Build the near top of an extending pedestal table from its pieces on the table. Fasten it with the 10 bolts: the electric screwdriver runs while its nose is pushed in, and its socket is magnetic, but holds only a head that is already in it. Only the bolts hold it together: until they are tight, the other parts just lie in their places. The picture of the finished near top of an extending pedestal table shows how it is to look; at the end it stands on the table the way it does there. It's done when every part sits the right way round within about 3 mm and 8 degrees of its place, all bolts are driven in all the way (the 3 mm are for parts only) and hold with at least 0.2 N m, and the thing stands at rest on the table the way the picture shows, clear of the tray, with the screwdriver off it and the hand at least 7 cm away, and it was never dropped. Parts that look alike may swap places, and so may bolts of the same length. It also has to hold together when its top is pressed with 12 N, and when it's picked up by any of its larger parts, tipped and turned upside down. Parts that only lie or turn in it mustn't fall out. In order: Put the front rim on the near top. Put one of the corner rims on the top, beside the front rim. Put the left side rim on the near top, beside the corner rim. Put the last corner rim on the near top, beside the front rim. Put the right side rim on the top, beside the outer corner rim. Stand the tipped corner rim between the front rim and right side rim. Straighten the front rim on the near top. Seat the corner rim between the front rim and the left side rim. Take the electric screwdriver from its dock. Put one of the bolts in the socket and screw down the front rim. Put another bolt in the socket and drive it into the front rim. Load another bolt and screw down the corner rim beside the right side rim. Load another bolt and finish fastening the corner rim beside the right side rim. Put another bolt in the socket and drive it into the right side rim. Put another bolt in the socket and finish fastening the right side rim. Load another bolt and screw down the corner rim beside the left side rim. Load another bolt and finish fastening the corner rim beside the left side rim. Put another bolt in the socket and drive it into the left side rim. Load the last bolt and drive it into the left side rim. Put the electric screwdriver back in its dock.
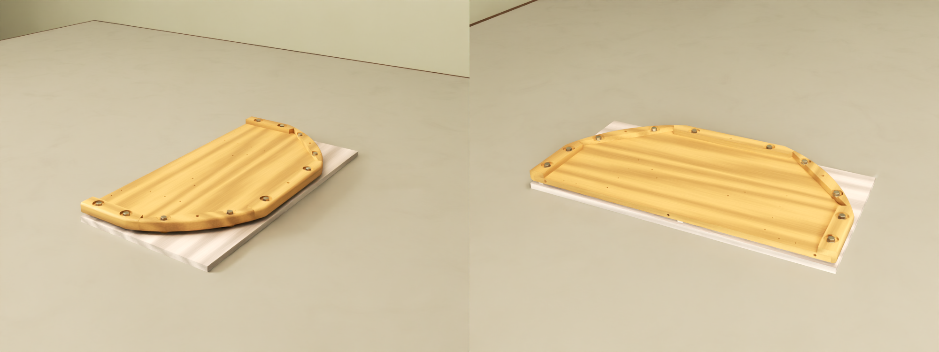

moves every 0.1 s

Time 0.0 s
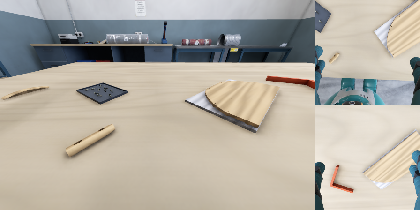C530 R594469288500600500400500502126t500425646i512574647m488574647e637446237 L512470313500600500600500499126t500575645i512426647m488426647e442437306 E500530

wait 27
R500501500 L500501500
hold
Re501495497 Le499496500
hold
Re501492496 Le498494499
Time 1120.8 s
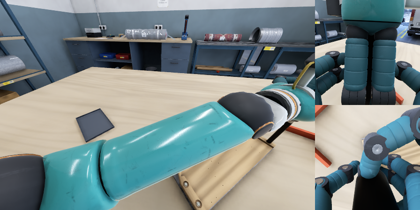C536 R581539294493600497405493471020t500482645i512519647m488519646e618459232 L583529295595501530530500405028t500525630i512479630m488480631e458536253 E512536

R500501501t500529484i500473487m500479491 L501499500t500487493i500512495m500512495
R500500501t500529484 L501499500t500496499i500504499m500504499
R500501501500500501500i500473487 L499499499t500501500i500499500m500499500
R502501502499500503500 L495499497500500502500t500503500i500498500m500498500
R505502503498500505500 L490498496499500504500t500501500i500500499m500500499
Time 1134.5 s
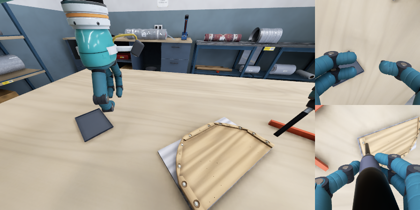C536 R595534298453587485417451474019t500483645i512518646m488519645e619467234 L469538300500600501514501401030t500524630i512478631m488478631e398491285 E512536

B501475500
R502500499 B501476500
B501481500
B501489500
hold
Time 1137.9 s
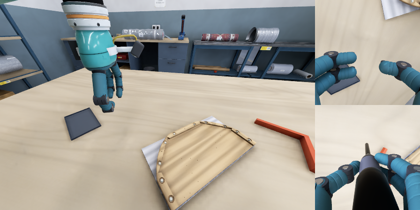C536 R638524271468594491405468506019t500483645i512518646m488519645e634453207 L473537303500600501516501401030t500524630i512478631m488478631e402490287 E512536

R537485468498510494500
R537485468499510494500
R538486469499511494500
R540488470499511495500
R540489469499510495500
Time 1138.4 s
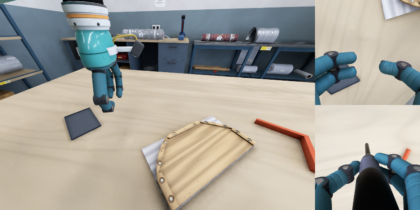C536 R659517254476597494406479526019t500483645i512518646m488519645e634448195 L473537303500600501516501401030t500524630i512478631m488478631e402490287 E512536

R538488467499510495500
R536488466500511494500
R535487468500511494500
R535488467500511495500
R535489467500510495500
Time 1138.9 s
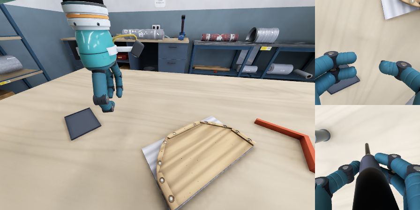C536 R680510236485599498412487545019t500483645i512518646m488519645e633445188 L473537303500600501516501401030t500524630i512478631m488478631e402490287 E512536

R536489467500510495500
R536488468501511495500
R535488468501511494500
R534490469501510495500
R528497475501508496500
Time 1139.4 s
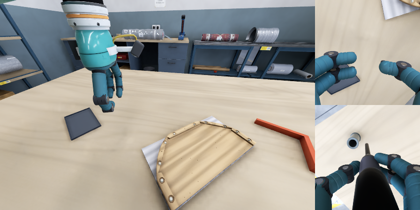C536 R698505219493600502421494561019t500483645i512518646m488519645e634447190 L473537303500600501516501401030t500524630i512478631m488478631e402490287 E512536

R519505484500505497500
R511509492499503498500
R504510498
R501507500
hold
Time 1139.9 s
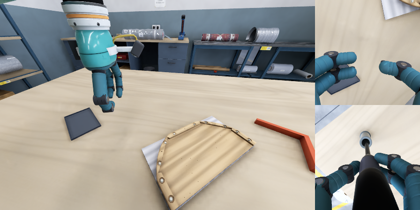C536 R706509213497600502425496566019t500483645i512518646m488519645e635452194 L473537303500600501516501401030t500524630i512478631m488478631e402490287 E512536

hold
hold
hold
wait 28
R499503498
R498508497
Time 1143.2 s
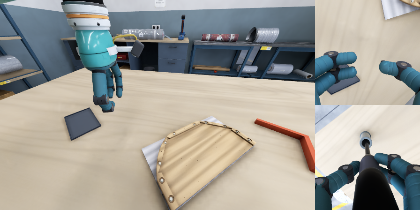C536 R705510213497600502425496566019t500483645i512518646m488519645e635452194 L473537303500600501516501401030t500524630i512478631m488478631e402490287 E512536

R500517496
R501525498
R500530499
R499531499
R499531500
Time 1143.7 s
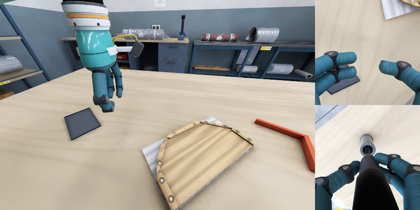C536 R705526212497600502425496566019t500483645i512518646m488519645e635456192 L473537303500600501516501401030t500524630i512478631m488478631e402490287 E512536

R500530501
R500526501
R500521501
R501515500
R501509500
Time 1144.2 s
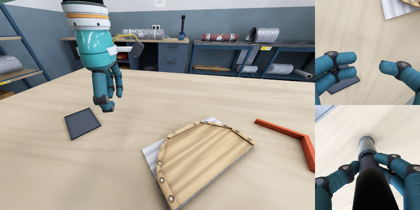C536 R706538212497600502425496566019t500483645i512518646m488519645e636464194 L473536303500600501516501401030t500524630i512478631m488478631e402490287 E512536

R500506500
R500505500
hold
hold
R500499500
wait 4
R499500500
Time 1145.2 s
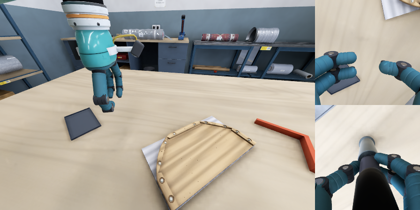C536 R706540212497600502425496566019t500483644i512518646m488519645e636466195 L473537303500600501516501401030t500524630i512478631m488478631e402490287 E512536

hold
Rt500529484
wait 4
R500500500
R500501500
hold
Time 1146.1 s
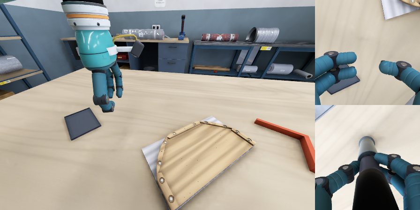C536 R706540213497600502425496566019t500483644i512518646m488519645e636466195 L473537303500600501516501401030t500524630i512478631m488478631e402490287 E512536

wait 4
Rt500528485i500475489m500480492
R499502500t500514494i500488496m500490497
Rt500499500i500500501m500500501
Rt500498500i500502500m500502500
Rt500498500i500503500m500503500
Rt500497500i500504500m500504500
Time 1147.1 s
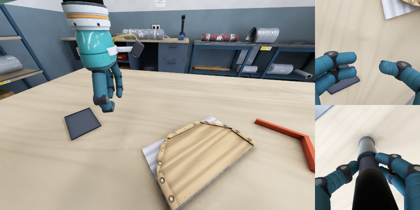C536 R706540213497600502425496566024t500480645i512520647m488521646e637466195 L473537303500600501516501401030t500524630i512478631m488478631e402490287 E512536

Rt500491500i500510500m500510500
Rt500481500i500519499m500520500
Rt500481500i500519499m500519500
Ri500513500
Rt500494500m500506500
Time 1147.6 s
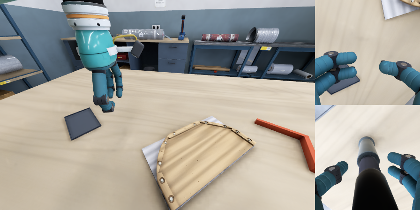C536 R706540213497600502425496566059t500462645i512538646m488539646e637465195 L473537303500600501516501401030t500524630i512478631m488478631e402490287 E512536

hold
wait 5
R501502500
hold
R500500500
R500495500
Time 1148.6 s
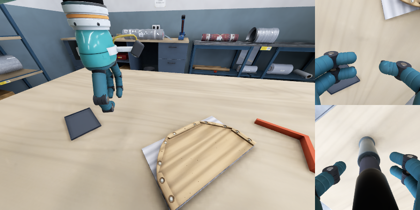C536 R706540212497600502425496566066t500458645i512541647m488542646e637466195 L473537303500600501516501401030t500524630i512478631m488478631e402490287 E512536

R500486500
R500474500m500499501
R499464499
R498457498
R498456499500500501500m500499500
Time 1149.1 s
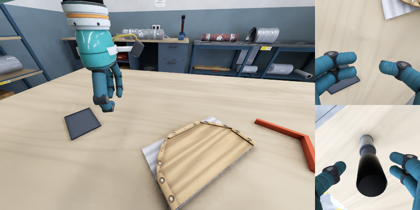C536 R705527212497600502425496566066t500458645i512541647m488542647e636456191 L473536303500600501516501401030t500524630i512478631m488478631e402490287 E512536

R500458499
R501463500
R500469500
R499476501
R500484501
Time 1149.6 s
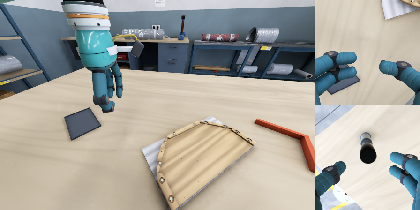C536 R705506212496600502425496566065t500458645i512541647m488541647e635451193 L473537303500600501516501401030t500524630i512478631m488478631e402490287 E512536

R500492501
R500497500
hold
hold
hold
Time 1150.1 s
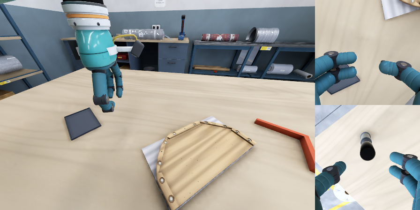C536 R705503212496600502425496566065t500458645i512541647m488541647e635451194 L473536303500600501516501401030t500524630i512478631m488478631e402490287 E512536

hold
hold
hold
hold
hold
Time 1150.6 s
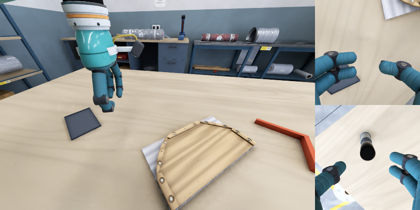C536 R705503212496600502425496566065t500458645i512541647m488541647e635451194 L473536303500600501516501401030t500524630i512478631m488478631e402490287 E512536

done
